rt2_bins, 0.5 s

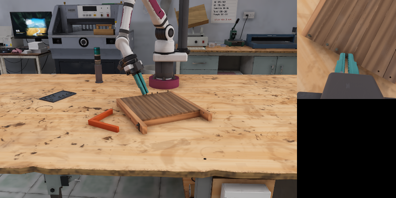R 274 -93 48, 20 42 -88, 73 -66 -14, 6. Camera 1349 -32 384, -94 -4 -33, -4 100 -1

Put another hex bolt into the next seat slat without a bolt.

0 128 128 131 128 128 128 216
